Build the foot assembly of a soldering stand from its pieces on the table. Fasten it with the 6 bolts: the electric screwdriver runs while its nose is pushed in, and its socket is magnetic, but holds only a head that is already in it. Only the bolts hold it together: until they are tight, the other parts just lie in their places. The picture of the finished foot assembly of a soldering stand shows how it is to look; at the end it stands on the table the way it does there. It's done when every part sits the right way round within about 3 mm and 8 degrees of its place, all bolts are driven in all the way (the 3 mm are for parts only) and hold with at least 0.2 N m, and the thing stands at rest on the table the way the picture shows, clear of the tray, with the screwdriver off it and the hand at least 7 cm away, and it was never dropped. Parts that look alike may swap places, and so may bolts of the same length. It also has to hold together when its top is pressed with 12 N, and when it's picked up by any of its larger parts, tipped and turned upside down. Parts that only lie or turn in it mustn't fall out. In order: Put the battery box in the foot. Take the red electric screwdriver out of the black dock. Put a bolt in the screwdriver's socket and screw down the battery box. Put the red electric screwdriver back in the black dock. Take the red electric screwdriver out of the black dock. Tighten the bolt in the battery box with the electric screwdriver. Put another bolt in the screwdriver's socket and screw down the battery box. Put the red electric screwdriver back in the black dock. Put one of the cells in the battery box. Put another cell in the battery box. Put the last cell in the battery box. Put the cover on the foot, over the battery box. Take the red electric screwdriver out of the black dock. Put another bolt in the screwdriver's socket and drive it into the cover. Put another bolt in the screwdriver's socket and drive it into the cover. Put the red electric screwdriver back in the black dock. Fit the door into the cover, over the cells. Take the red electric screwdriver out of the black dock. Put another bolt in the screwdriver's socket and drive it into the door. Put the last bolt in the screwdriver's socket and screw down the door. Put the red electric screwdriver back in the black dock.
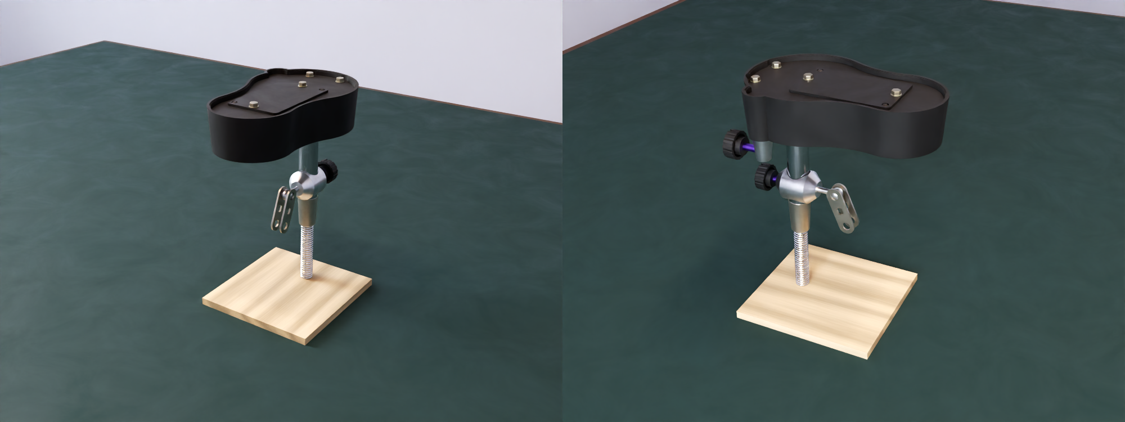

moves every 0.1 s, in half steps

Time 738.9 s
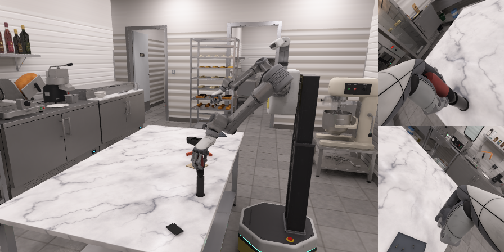C514 R558606825498600500400498493000t522547587i519551634m507547580r489543571e661517841 L517633553502600501572498569029t516468633i527423635m507423635r489428631e600527543

Lt504461482
Lt504461482
Lt504461482
Lt504461482
Lt504461481
Lt504461481
Rt500501501i499502501 Lt504461481
Rt499500514i498514504 Lt504461481
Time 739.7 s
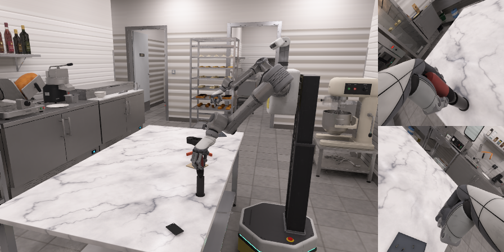C514 R558606825498600500400498493000t522548588i519552635m507547580r489543571e661517841 L517633553502600501572498569028t516468633i527423635m507424635r489428631e600527543

Rt494486537i497536504 Lt504461481
Rt489458545i497548502 Lt504461481
Rt488446529i499546496 Lt504461481i495528490
Rt493461509 Lt504461481
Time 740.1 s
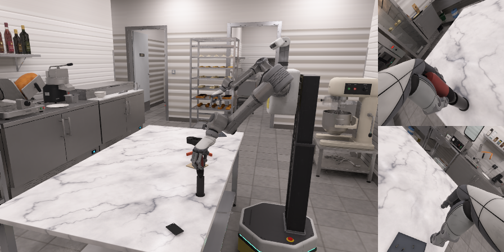C514 R558606825498600500400498493057t510502635i516602637m507547580r489543571e661517841 L517633553502600501572498569029t516468633i526423635m507424635r489428631e600527543

Rt497481498 Lt504461482
Rt499493498 Lt504461482
Lt504461481
Lt504461481
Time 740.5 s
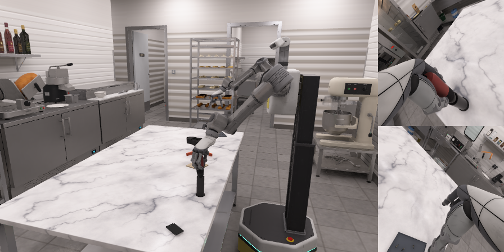C514 R558606825498600500400498493071t509490633i516607636m507547580r489543571e661517841 L517633553502600501572498569029t516468633i526423635m507424635r489428631e600527543

Lt504461482
Lt504461482
Lt504461482
Lt504461482
Lt504461482
Lt504461482
Lt504461482
Lt504461482
Lt504461482
Lt504461482
Lt504461482
Lt504461482
Lt504461482
Lt504461482
Lt504461482
Lt504461482i496529490
Lt504461482
Lt504461482
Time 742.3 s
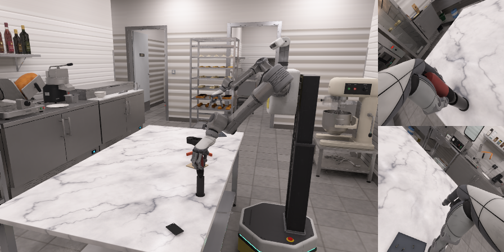C514 R558606825498600500400498493071t509490633i516607636m507547580r489543571e661517841 L517633553502600501572498569029t516468633i524422635m506424635r489428631e600527543

Lt504461482
Lt504461482
Lt504461482
Lt504461482
Lt503461482
Lt503462482
Lt503462482i498529490
Lt503462482
Lt503461482
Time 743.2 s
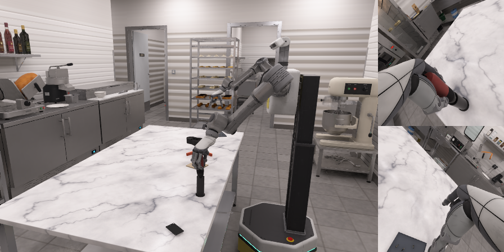C514 R558606825498600500400498493071t509490633i516607636m507547580r489543571e661517841 L517633553502600501572498569029t516468633i525422635m506424635r489428631e600527543

Lt503462482
Lt503462482
R502494501503500499500t500502501i500503499 Lt503462482
R501484503505498498500 L503494499t503462482m500513495
R498470504508492497500t501505501i500501500 L503488499t503462482
R498450505515484496500i500499499 L502478501499500502500t503462482
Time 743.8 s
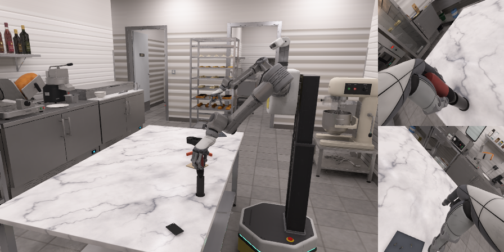C514 R558603825500600504400500491068t509493634i516606636m507547580r489543571e661516841 L517632553502600501572498569029t516468633i525422635m506424635r489428631e600527544

R495436506523476493500t501506500i500496499 L504464502t503462482
R494428508530468487500t501507500i500493500 L507446503497500503500t503462482
R495432506532460482500t501509500i500492500e467466490 L505432504497500503500t503462482
R496450505530454476500t502510499i500490498 L503422503498500504500t503462482
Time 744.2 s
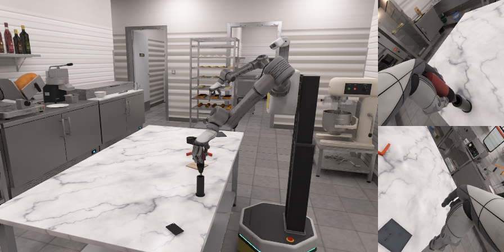C514 R556589828505597524405512470055t511502634i516599636m507547580r489543571e659510839 L518623554500600500572500569029t516468633i525422635m506424635r489428631e602518545

R498474504527448475500t502510495i500490494 L502418505498502504500t503462482
R505500504520446474500t502510492i500490491 L504416511499504502500t503462482
R512526503511446474500t502509490i500491491 L505420522501510498500t503462482
R519552502502448477500t502509493i500491494 L504426539503518493500t502462482
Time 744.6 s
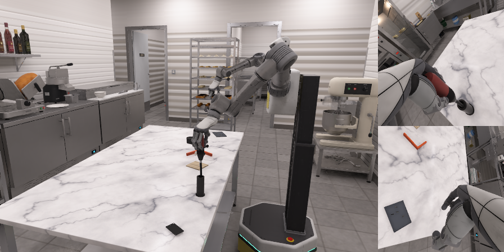C514 R556588829509591541427534440034t514516626i516584626m507547580r489543571e651507838 L518607556499600499575501566029t516468633i525422635m506424635r489428631e605503550

R522570499495450478500t502509496i501491497 L505434557505526489500t502462482
R525584498489454482500t501508498i501490499e456518500 L507444573506536487500t502462482
R527592499484460486500i501490500 L509450583507542485500t502462482
R530592502481464489500t500503500i501490500 L509454587507546485500t502462482
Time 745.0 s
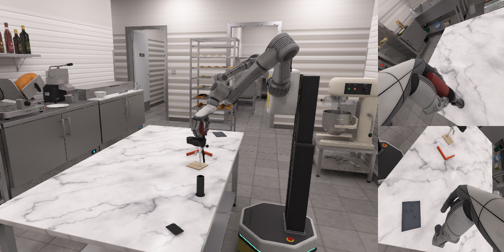C514 R561605828508593537456536418018t516525622i518572624m507547580r489543571e643511838 L519595570508600502588492547029t516468633i525422635m506424635r489428631e607494554

R531590503480468491500t501503500i501495500 L507452591508550486500t502462482e501494503
R530590501478472495500t501506500i501496500 L507452591510554487500t502462482
R527592499478474499500t501509500i500498500 L507454591509556489500t502462482
R527594499478476499500t500501500i500497499 L509458592510560492500t502462483
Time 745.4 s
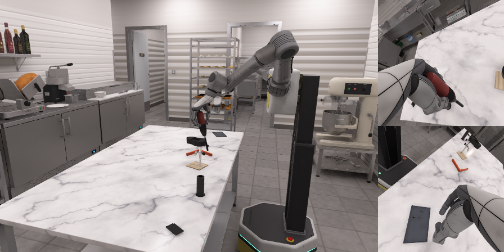C514 R566625828505597524477524406009t517532622i519566624m507547580r489543571e638521840 L520586589518598503598481510028t516468633i525422635m506424635r489428631e608492555

R527594499478480501500t501509497i502488495m500500498r500501498e472562503 L508460594510562493500t502462483
R525592498479482504500t501519493i504479489m500500496r500500497 L509464592511564496500t502462483
R523588497480484504500t502523491i504479487r500500497 L511468588512564499500t502462482
R525584498483486503500t499496503i498511505m500500502r500500502 L512470585512566503500t502462482
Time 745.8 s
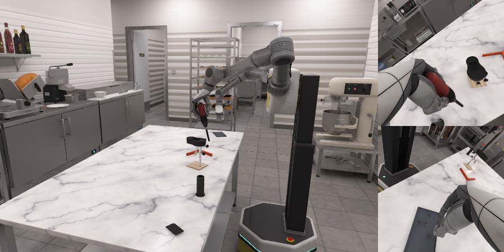C514 R570645827502600509490509401000t519542619i521553618m507547577r489543569e633535840 L522579608522598499591479465028t516468633i525422635m506424635r489428631e604500551

R523576497485488504500m500500502e484564497 L513470583510566507500t502462483
R519564497489492504500m500500502 L514472581511564509500t502462483
R512548499492494503500m500500501 L513474578511564509500t502462482
R506530501 L512476576511564514500t502462482
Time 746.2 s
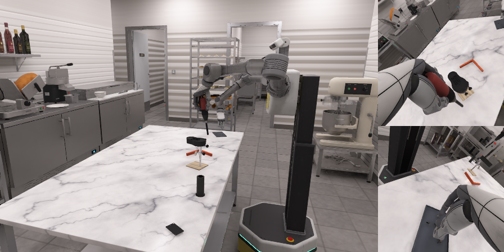C514 R574659826499600500497500400003t517537622i519564623m507547579r489544572e631547840 L524574625515599497566488426028t516468633i525422635m506424635r489428631e597518547

R504518500497498501500 L512484571512560517500t502462483
R503506499499500502500 L512492565510554516500t502462483
R504500500 L513502554509544513500t502462483
L511518538507532510500t502462482
